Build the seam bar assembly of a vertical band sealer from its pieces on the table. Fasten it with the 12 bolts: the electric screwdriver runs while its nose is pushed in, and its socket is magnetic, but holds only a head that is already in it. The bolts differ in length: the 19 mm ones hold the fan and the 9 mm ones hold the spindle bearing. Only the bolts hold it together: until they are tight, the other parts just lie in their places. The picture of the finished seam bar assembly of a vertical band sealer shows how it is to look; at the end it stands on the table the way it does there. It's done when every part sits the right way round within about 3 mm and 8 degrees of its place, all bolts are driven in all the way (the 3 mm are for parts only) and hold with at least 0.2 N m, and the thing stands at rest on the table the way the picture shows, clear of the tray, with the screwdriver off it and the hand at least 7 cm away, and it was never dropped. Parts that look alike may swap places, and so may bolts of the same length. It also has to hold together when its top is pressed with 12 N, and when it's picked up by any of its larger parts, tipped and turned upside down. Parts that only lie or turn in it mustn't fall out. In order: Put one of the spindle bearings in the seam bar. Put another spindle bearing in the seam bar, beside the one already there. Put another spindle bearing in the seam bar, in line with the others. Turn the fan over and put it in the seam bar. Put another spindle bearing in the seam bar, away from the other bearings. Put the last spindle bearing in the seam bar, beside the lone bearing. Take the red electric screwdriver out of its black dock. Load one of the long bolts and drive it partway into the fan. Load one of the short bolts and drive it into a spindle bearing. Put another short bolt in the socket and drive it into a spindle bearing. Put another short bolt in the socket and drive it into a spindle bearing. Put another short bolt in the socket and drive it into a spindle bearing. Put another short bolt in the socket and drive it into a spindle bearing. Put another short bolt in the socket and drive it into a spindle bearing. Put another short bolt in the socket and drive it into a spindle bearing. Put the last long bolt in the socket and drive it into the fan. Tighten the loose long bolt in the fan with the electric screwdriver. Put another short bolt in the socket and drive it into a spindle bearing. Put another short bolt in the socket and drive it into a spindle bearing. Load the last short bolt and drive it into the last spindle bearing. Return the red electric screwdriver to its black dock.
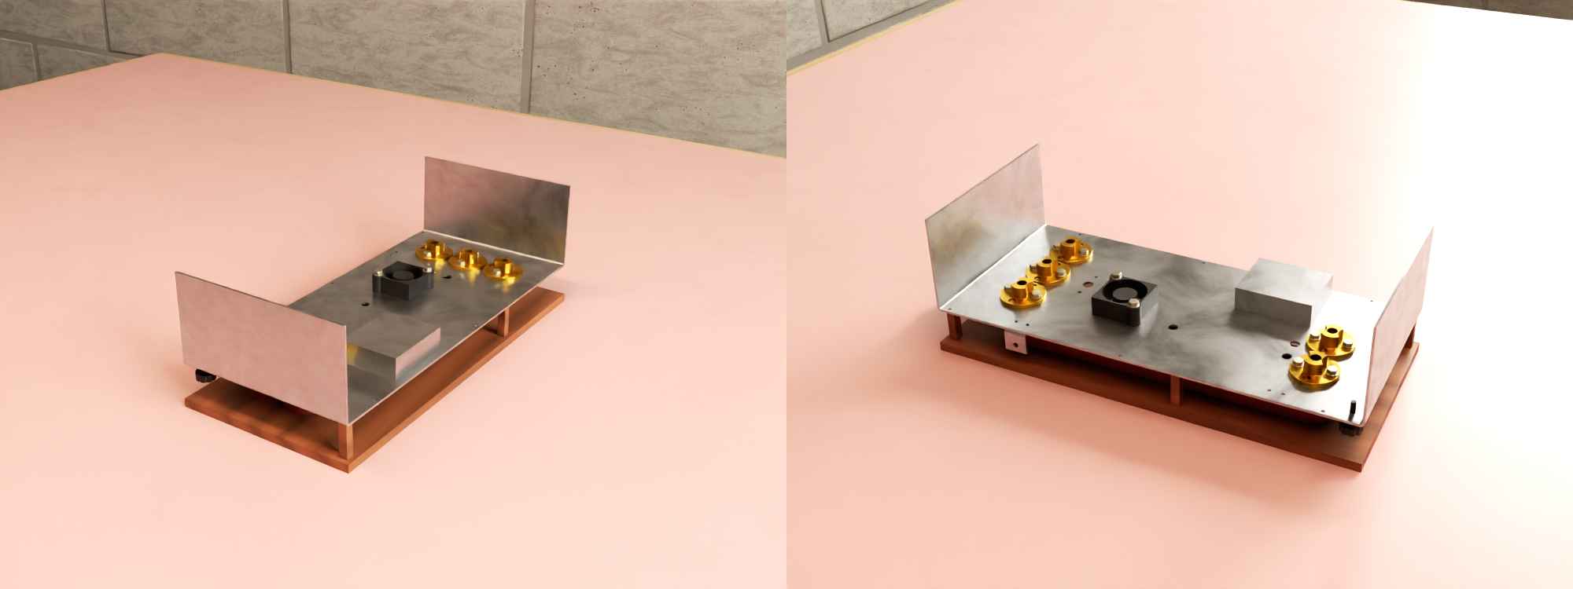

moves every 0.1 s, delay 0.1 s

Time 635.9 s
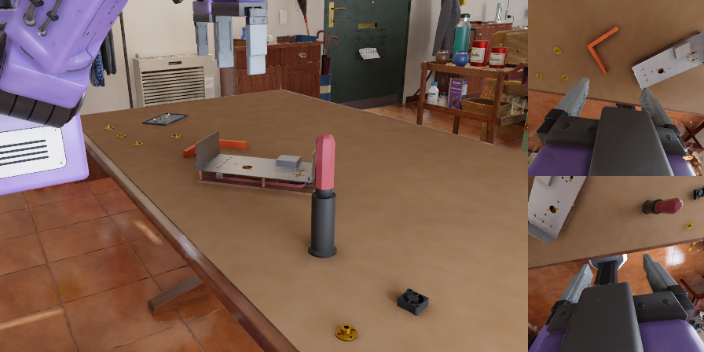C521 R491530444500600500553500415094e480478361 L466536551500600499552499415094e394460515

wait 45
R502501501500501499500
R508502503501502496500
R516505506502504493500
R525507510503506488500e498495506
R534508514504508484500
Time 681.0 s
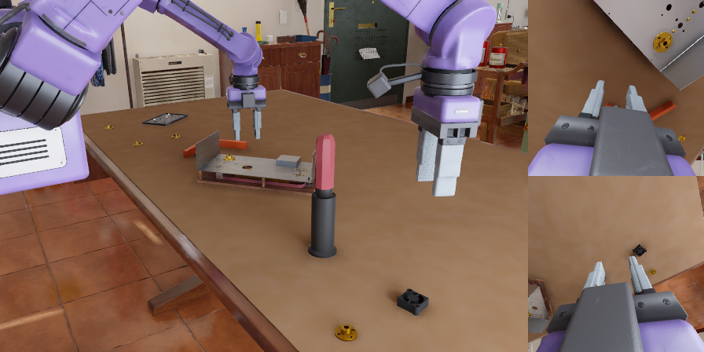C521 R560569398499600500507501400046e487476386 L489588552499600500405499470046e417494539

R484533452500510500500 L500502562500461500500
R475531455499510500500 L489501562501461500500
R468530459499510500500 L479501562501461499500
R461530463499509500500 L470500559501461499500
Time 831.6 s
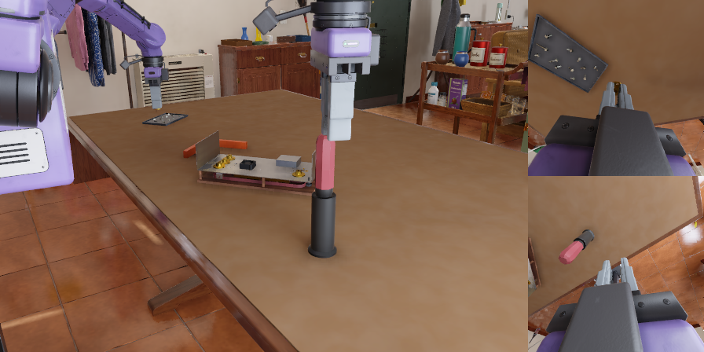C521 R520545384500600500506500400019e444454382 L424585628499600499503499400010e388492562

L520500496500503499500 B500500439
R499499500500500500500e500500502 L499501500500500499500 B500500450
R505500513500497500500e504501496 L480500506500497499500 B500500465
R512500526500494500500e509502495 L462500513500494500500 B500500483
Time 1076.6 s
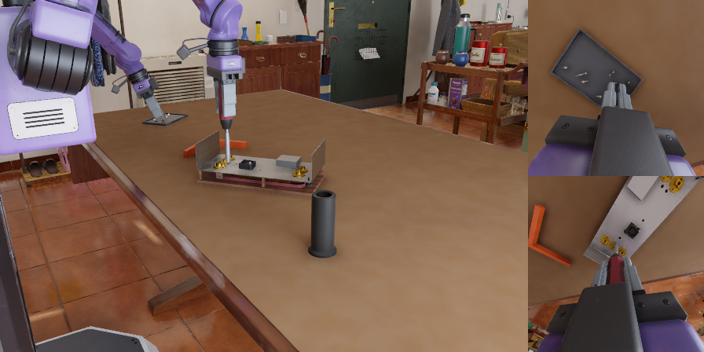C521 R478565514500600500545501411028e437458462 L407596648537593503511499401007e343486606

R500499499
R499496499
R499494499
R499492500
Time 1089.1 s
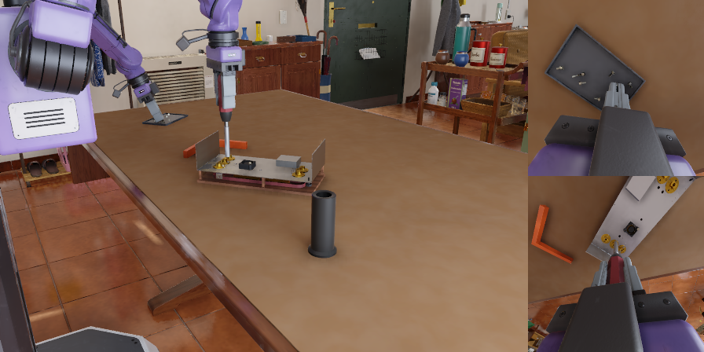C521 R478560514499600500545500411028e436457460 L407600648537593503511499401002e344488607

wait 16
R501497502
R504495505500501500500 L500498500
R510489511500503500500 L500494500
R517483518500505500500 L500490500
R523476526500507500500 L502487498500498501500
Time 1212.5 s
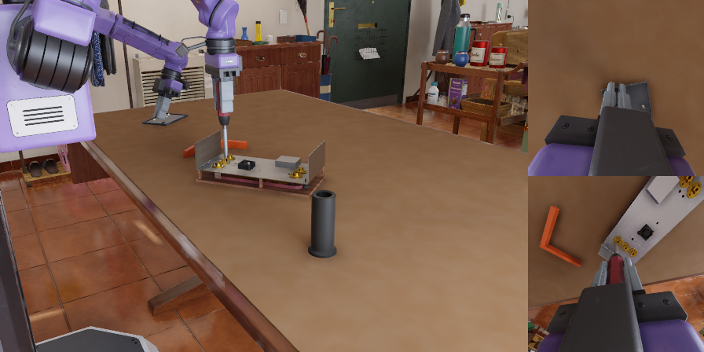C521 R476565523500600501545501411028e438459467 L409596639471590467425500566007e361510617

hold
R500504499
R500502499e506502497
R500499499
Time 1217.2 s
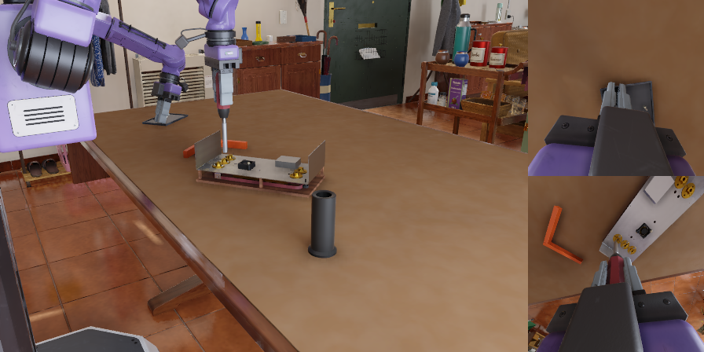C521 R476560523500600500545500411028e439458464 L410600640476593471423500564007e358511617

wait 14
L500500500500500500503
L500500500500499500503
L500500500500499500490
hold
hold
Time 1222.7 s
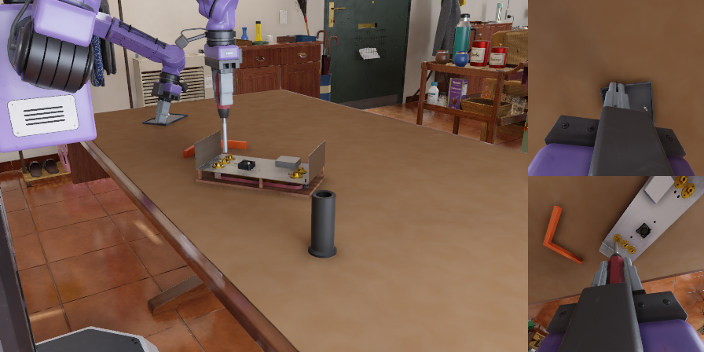C521 R476560523500600500545500411028e439458464 L410600640476593471422500563002e358511617

R510490505500503500500 L499496500
R518484509500505500500 L499492499
R525478513500506500500 L501489499501499500500
R532471518500508500500 L504487497501497499500
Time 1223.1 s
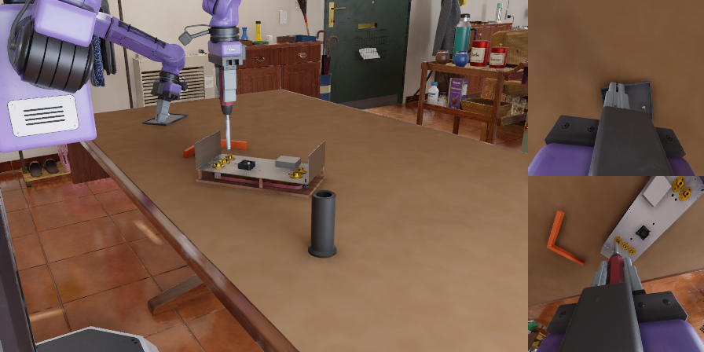C521 R479557525499600500542500409028e441459465 L410598640476593471422500563002e357510617

R536468521500509500500 L509487496502492499500
R535470520500509500500 L516489492504485498500
R530476518500507499500 L524492489506477497500
R523484513500506499500 L531494486509470496500
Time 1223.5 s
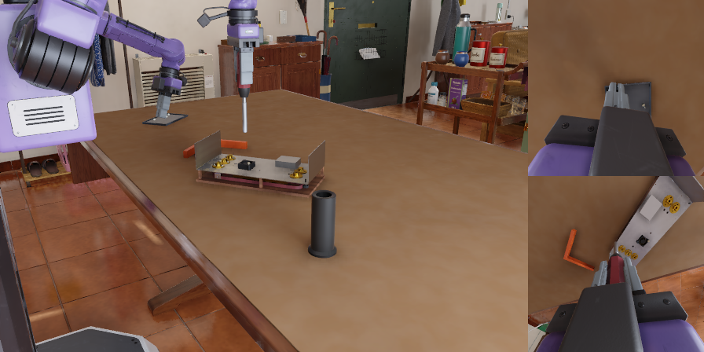C521 R490547531499600500533500406028e445463469 L413595638481594472416499554002e355508617

R516490509 L537495484510465495500
R509496505 L539496483512462496500
R504499503501501500500 L540497482512461497500e507487497
L539498483513461498500
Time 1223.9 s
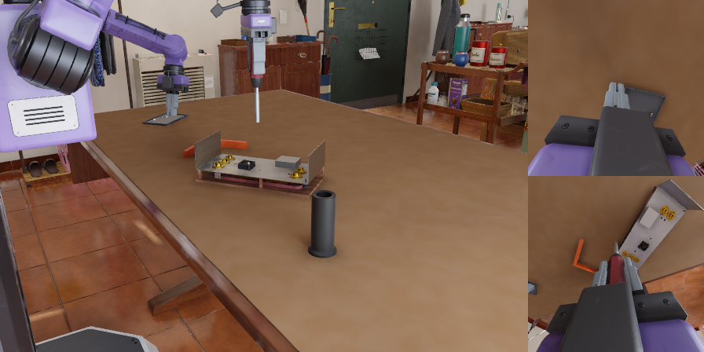C521 R496544534500600500529500404028e447465471 L424593634495598479402498518002e356504616

L538498483513461499500
R500499499 L536497482513461501500
L534497480512461503500
L532496478512460504500
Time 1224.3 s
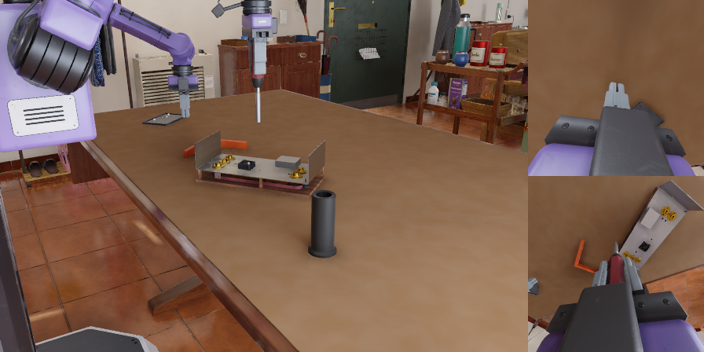C521 R496545535500600500529500404028e447465471 L436593628501600492403499474002e366497613

L530496477512460506500
R500499500 L529496476511460507500e554476472
L528497474510461508500
L528497473509461509500
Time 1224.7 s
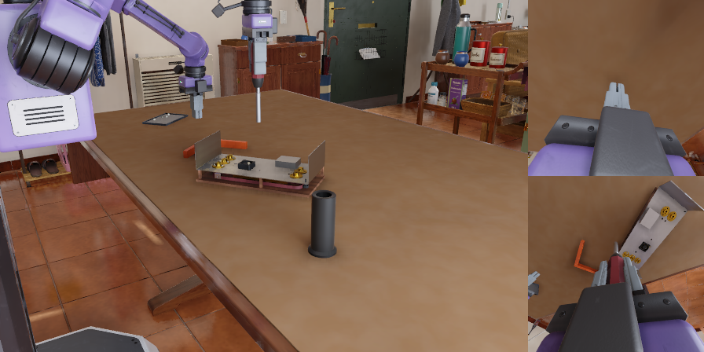C521 R496545534500600500529501404028e447465471 L446591620494600505425498434002e383489604

L527497471508461510500
L526497471506460511500
L525496470505460511500
L525496469504461512500
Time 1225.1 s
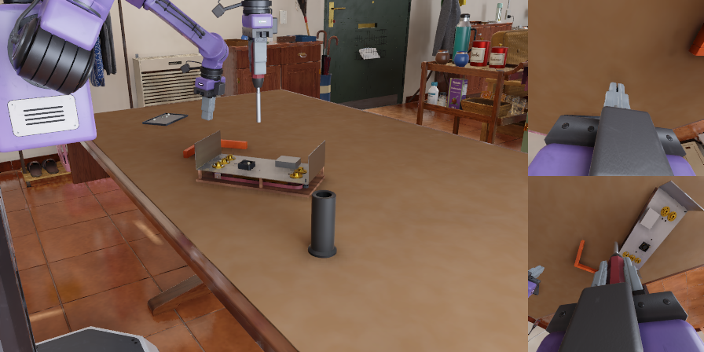C521 R496545534500600500529501404028e447465471 L455590611479598507461499408002e401488592

L524496466502461512500e539522473
L524496464501461512500
L523496462499461512500
L522496461498461512500
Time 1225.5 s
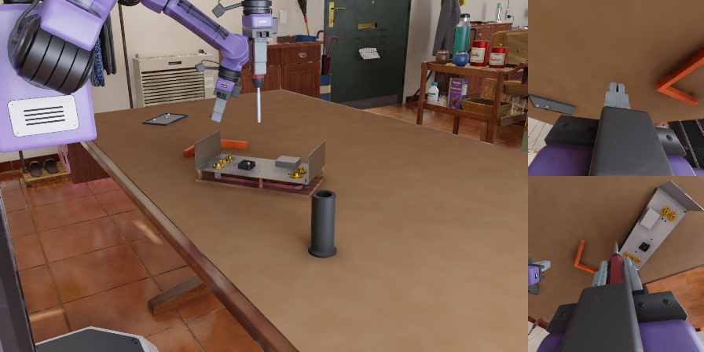C521 R496545534500600500529501404028e447465471 L463589600465594497505499400002e413496584

L522496460496461512500
L522495459495461512500
L522495459493460512500
L522495459492460511500
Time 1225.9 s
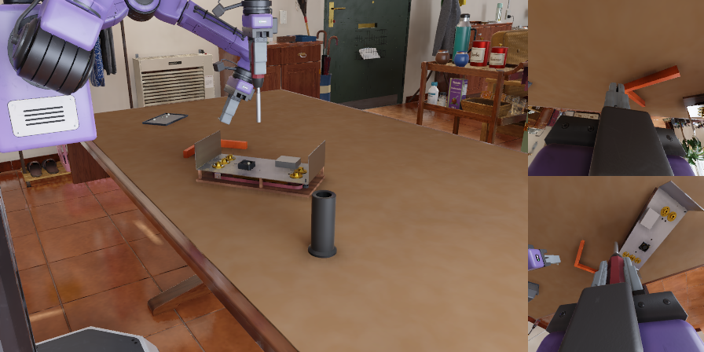C521 R496545534500600500529501404028e447465471 L470587587458587476547499412002e420506579

L522496458491460510500
L522496458490460508500
L522496457489460507500
L521494457489460506500
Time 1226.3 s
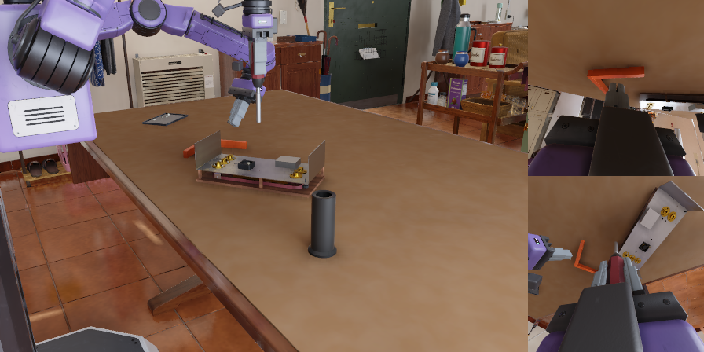C521 R496545534499600500529501404028e447465471 L478586573465579450581499441002e422512579

L520494456488460505500
L521493456487460504500
L521493457487460502500
L521493459488462501500
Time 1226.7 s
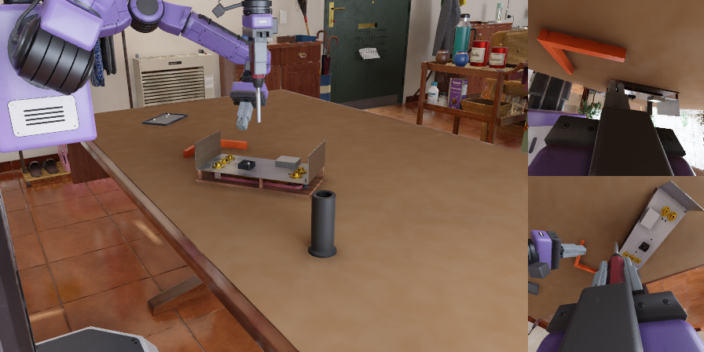C521 R496545534499600500529501404028e447465471 L485584559487569429598500482002e419506582

L520493463489465499500
L517495467491471499500
L513496472493478498500
L509498478496486499500
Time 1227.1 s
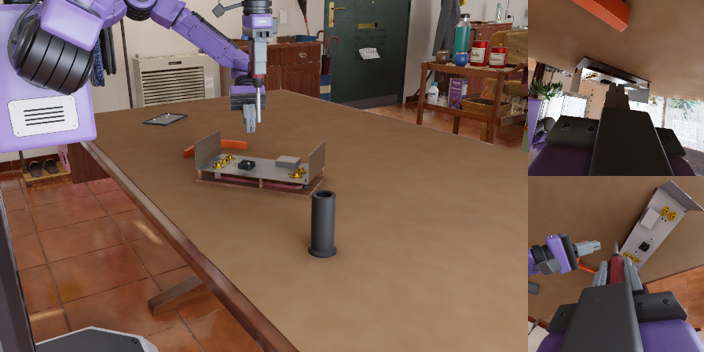C521 R496545534499600500529501404028e447465471 L491582546515560421598500519002e415500584

L506499484498492499500
L504500489
L502500493
hold
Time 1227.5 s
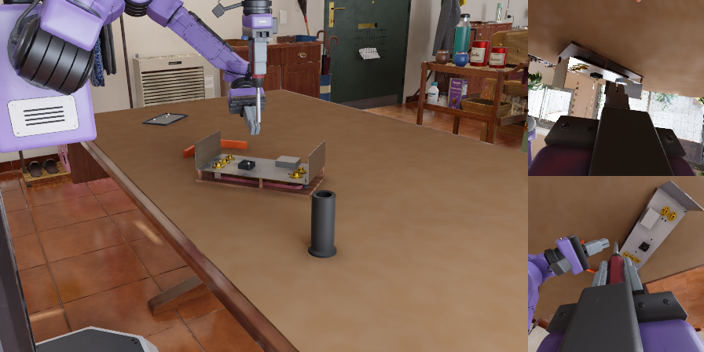C521 R496545534499600500529501404028e447465471 L494582541523558422596500529002e415499584

hold
hold
hold
hold
hold
hold
hold
hold
hold
hold
hold
R500499500
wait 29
R499499502
R498500505
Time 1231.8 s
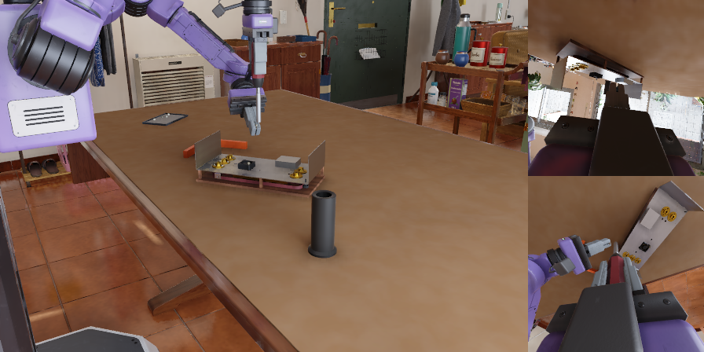C521 R496545535499600500529501404028e447465471 L494582541524558422596500529002e415499584

R497500508
R496501511
R496501511
R496502510
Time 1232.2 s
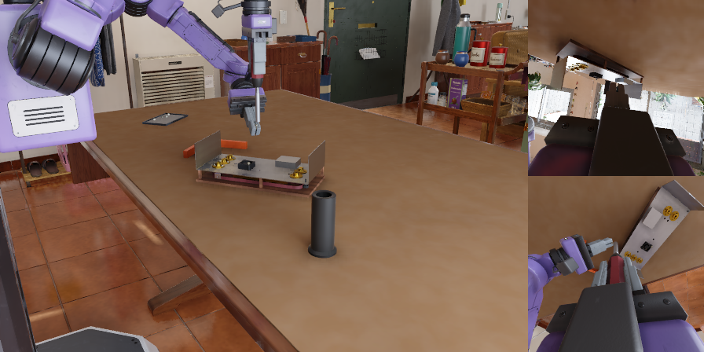C521 R495545537499600500529500404028e447466473 L494582541524558422596500529002e415499584

R497503507
R498504503
R499504501e506501498
R499504499
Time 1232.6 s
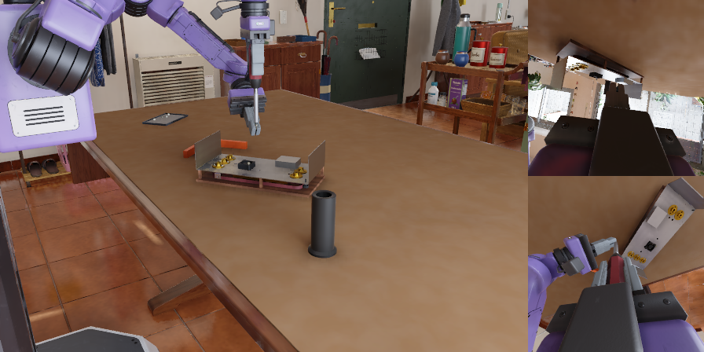C521 R494546539500600500529501404028e448467474 L494582541524558422596500529002e415499584

hold
Re505501497
hold
hold
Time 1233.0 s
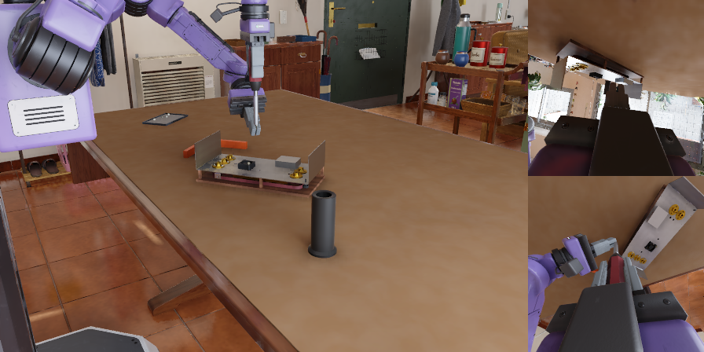C521 R494547539500600500529500404028e449467473 L494582541524558422596500529002e415499584

R500499500
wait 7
R500499500
hold
R500499500500496500500
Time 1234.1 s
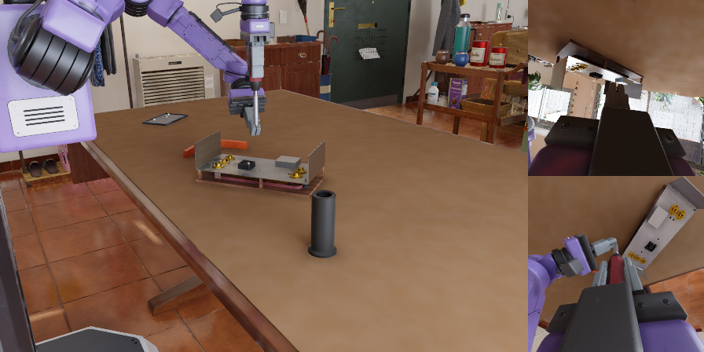C521 R494547539499600500529501404028e450467473 L494582541524558422596500529002e415499584

R500499500500491500500
R500500500500484500500
R500500500500480500500
R499501500500477500500
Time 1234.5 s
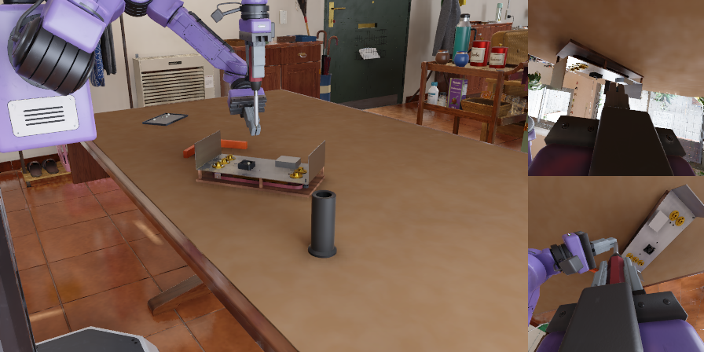C521 R495547539499600500542501409028e451468472 L494582541524558422596500529002e415499584

R499500500500476500500
R499500499500476500500
R499500499500476500500
R499500500500476500500
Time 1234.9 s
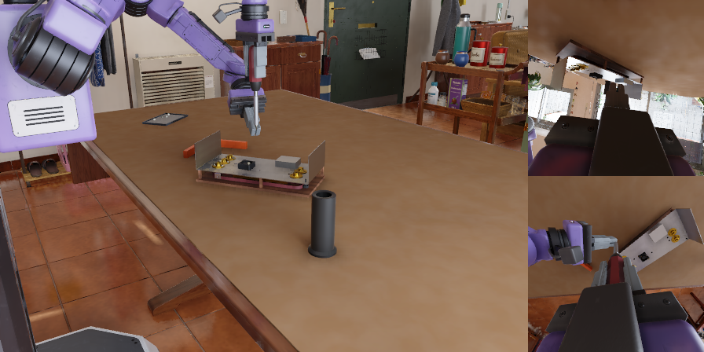C521 R494547539500600500565500424028e453468470 L494582541523558422596500529002e415499584

R499500500500476500500
R499500500500476500500
R499500500500476500500
R500500500500476500500
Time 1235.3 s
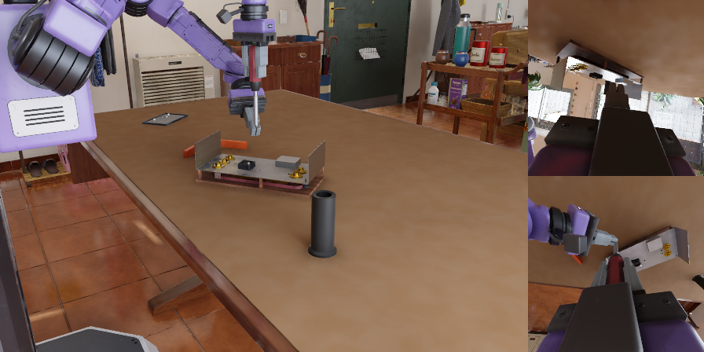C521 R494548540500600500583500445028e456469468 L494582541523558422596500529002e415499584

R500500500500476500500
R500500500500476500500
R500500500500476500500
R500500500500476500500
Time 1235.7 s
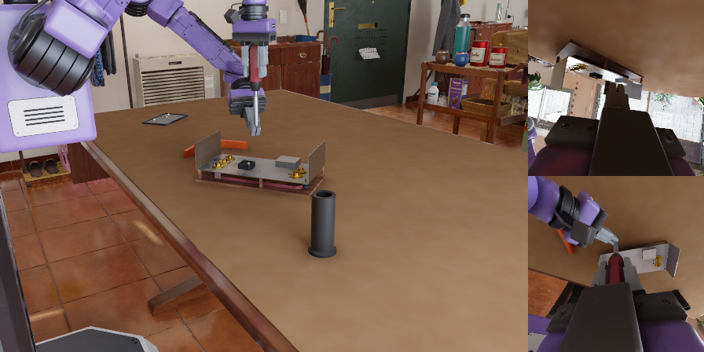C521 R494548540500600500595500469028e458470467 L494582541524558422596500529002e415499584

R500500500500476500500
R500500500500476500500
R500500500500476500500
R499500500500476500500
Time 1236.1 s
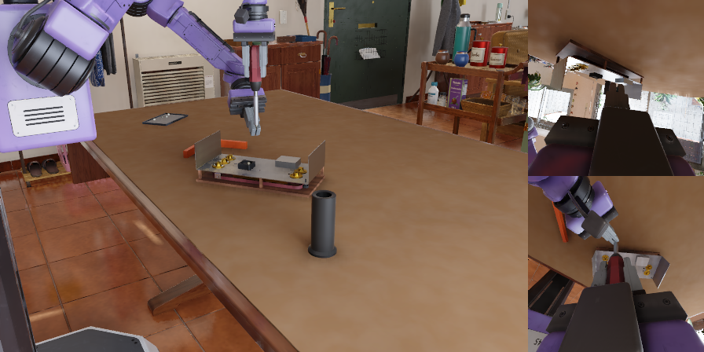C521 R494548540500600499600500497028e461471466 L494582541524558422596500529002e415499584

R499500500500477500500
R499500500500478500500
R500501500500480500500e510506494
R500501500500486500500
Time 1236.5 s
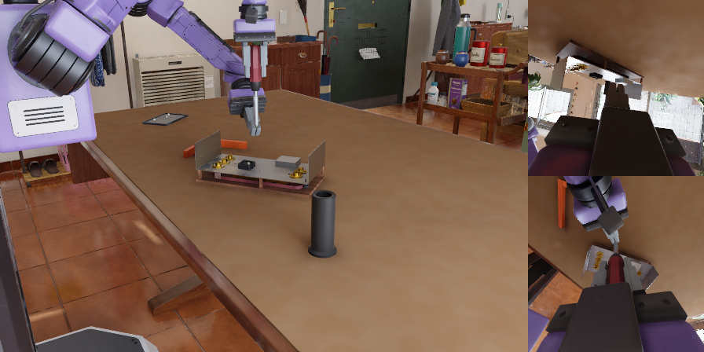C521 R494548540500600499598500522028e463473464 L494582541523558422596500529002e415499584

R500501500501492500500
hold
hold
R499500500500500500500
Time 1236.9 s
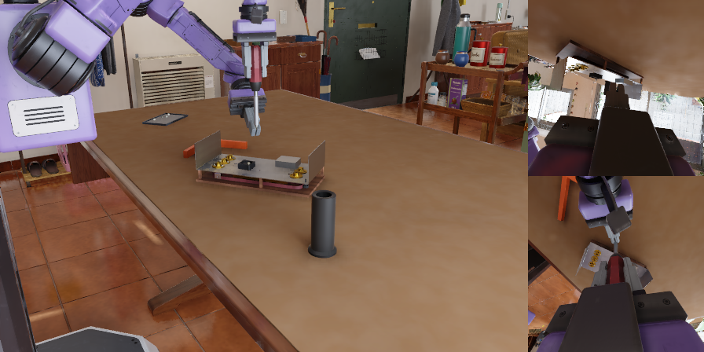C521 R494548540500600500596500529028e465473463 L494582541524558422596500529002e415499584

hold
hold
L500498500
hold
hold
hold
R500501499
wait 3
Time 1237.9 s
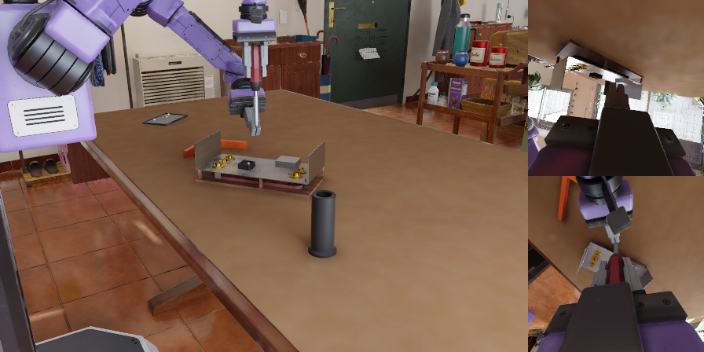C521 R494547540500600500596500529028e465473463 L494582541523558422596500529002e415499584

R499500500
R499499500500502500500
R499499500500506500500
R500499500500511500500
R500500500500516500500
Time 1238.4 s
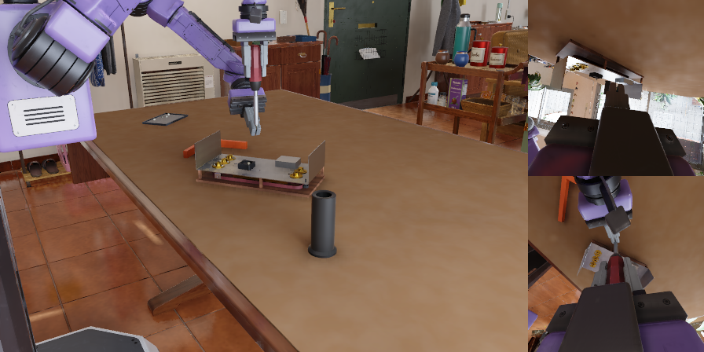C521 R494547540500600500597500524028e464473464 L494582541524558422596500529002e415499584

R500501500500520500500
R500501500500523500500
R500501499500524500500
R500500500500524500500
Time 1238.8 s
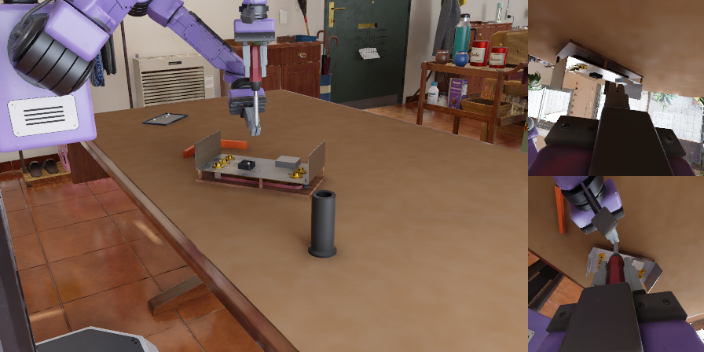C521 R494547540500600500600500500028e462472465 L494582541523558422596500529002e415499584

R499500500500524500500
R499500500500524500500
R499500500500524500500
R500500500500524500500
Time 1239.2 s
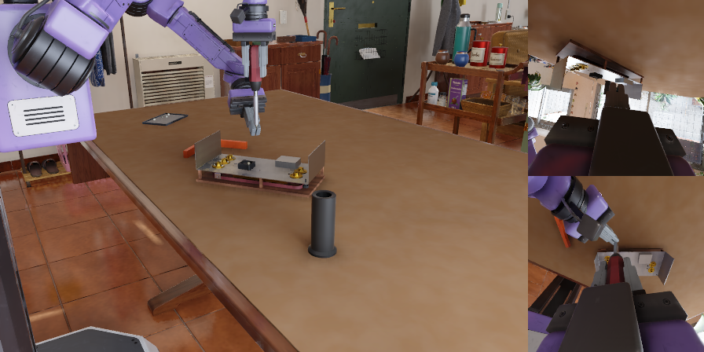C521 R494547540500600500596500473028e459470467 L494582541523558422596500529002e415499584

R500500499500524500500
R500499499500524500500
R500499499500524500500
R499499499500524500500
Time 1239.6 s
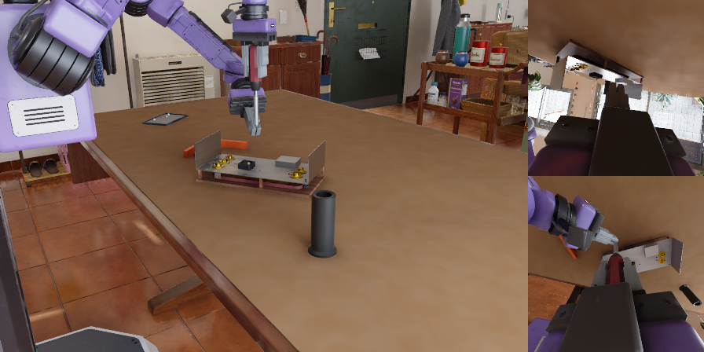C521 R494547540500600500585500447028e456469468 L494582541524558422596500529002e415499584

R500500500500524500500
R500500500500524500500
R500500500500524500500
R499500500500524500500
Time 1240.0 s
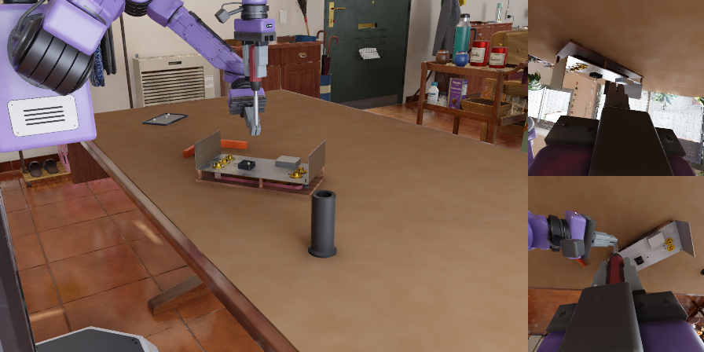C521 R495547539500600500568500426028e453468470 L494582541524558422596500529002e415499584

R499500500500524500500
R499500500500524500500
R500500500500524500500
R500500500500522500500
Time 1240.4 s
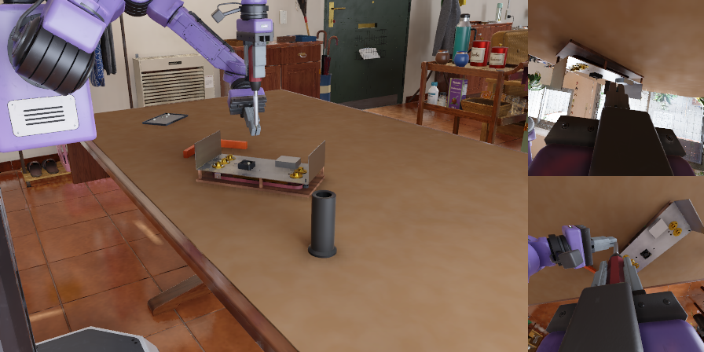C521 R494547539500600500545500411028e450468472 L494582541524558422596500529002e415499584

R500500500500519500500
R500501500500512500500
hold
R499501500500502500500
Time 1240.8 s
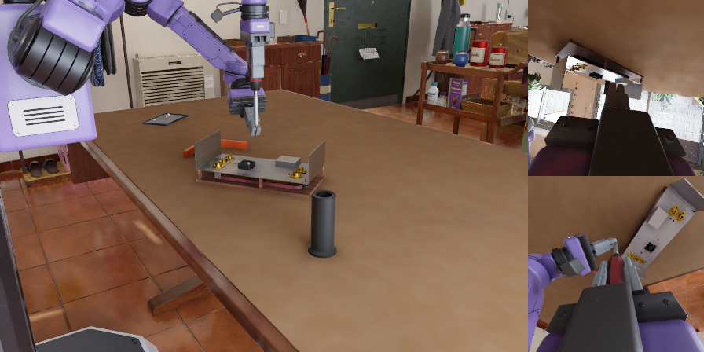C521 R494547540500600500530500404028e449467474 L494582541523558422596500529002e415499584

hold
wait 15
R500500499
R500499499
R501497497 L500498501
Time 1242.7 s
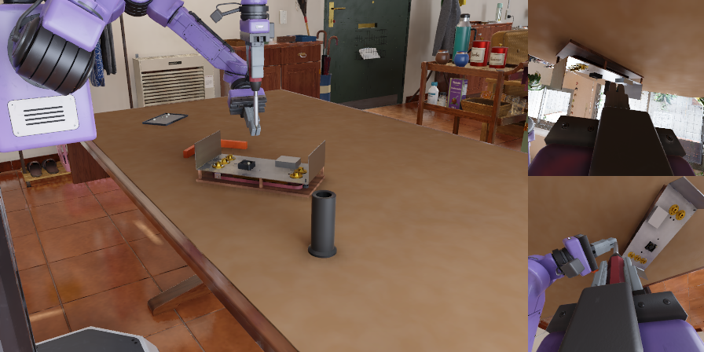C521 R494547540500600500529500404028e449467474 L494582541523558422596500529002e415499584

R501495494
R502493492e503497492
R502492491
R503492491
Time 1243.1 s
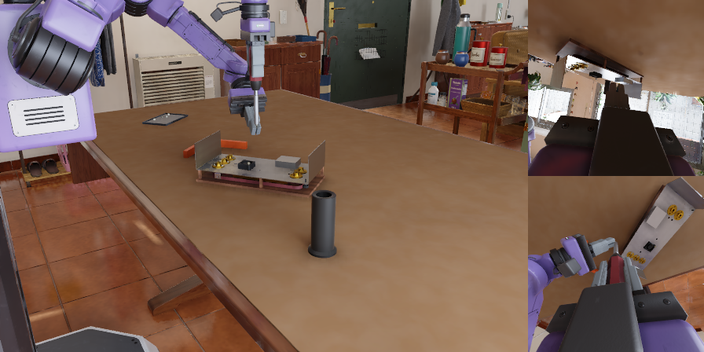C521 R495546538500600500529500404028e449466471 L494582541524558422596500529002e415499584

R503493491
R502495493
hold
hold
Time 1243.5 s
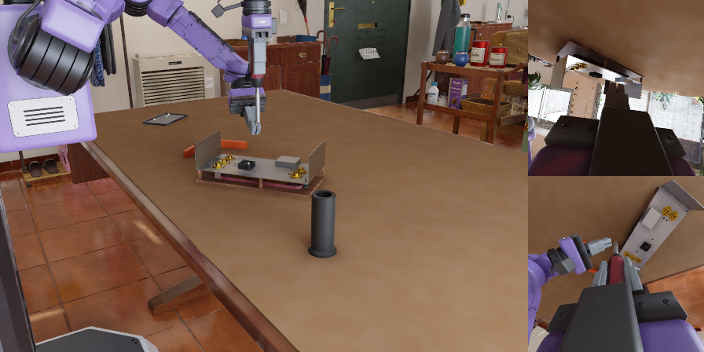C521 R496545535499600500529500404028e449465469 L494582541524558422596500529002e415499584

hold
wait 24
R499499501
R499500504
R498501508
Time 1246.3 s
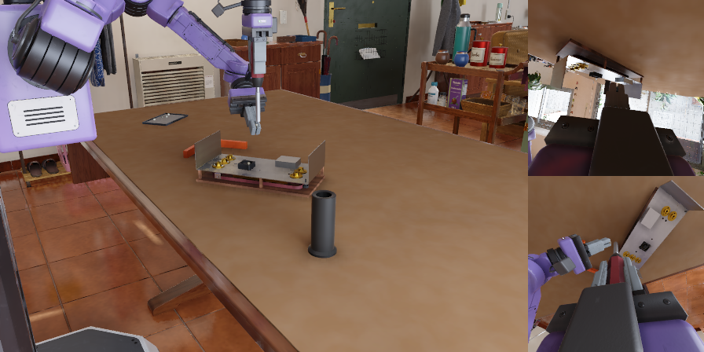C521 R496544535499600500529500404028e449465470 L494582541524558422596500529002e415499584

R496502511
R496503511
R497504509
R498505505
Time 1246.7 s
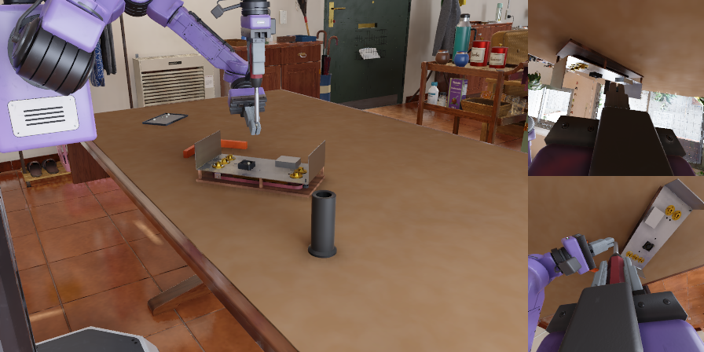C521 R495546539499600500529500404028e449467472 L494582541524558422596500529002e415499584

R499504502
R500504501
R500503500
hold
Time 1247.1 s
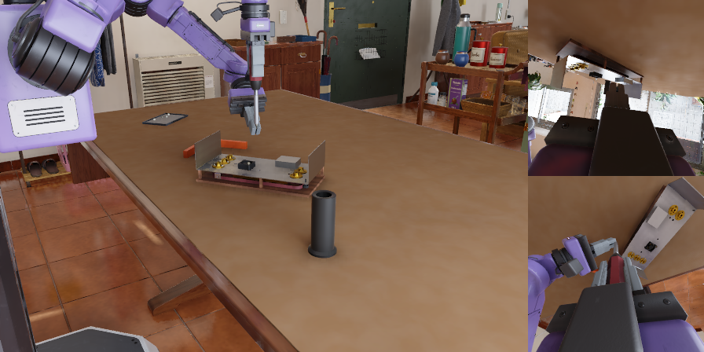C521 R495547539499600500529500404028e450468473 L494582541524558422596500529002e415499584

L500499500
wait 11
R500499499
R499499499500497500500
R499499499500493500500
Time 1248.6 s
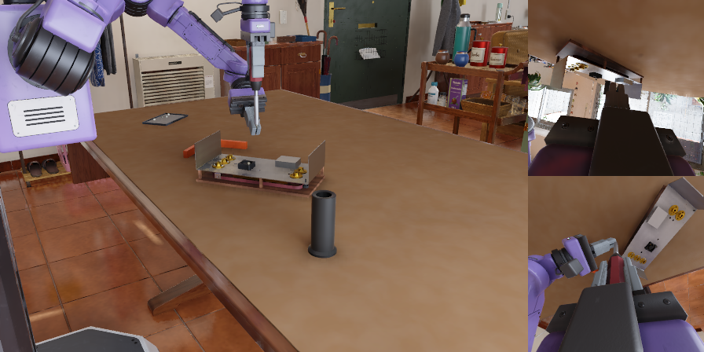C521 R495547539499600500530500404028e450468473 L494582541524558422596500529002e415499584

R499499499500487500500
R499500499500481500500
R499500499500478501500
R499501499500476501500
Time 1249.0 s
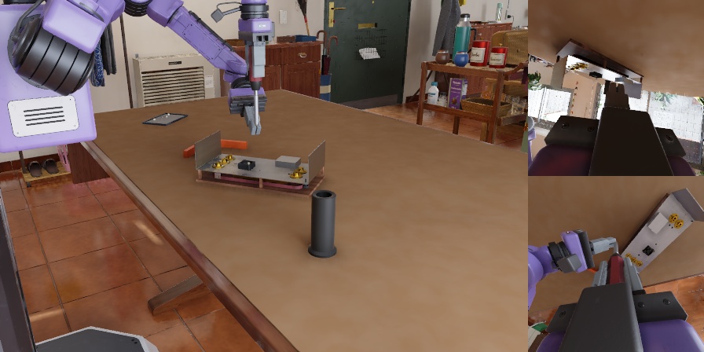C521 R494547539500600500546500411028e451467471 L494582541523558422596500529002e415499584

R500500500500476501500
R500499500499476500500
R500499500499476500500
R499499499500476500500
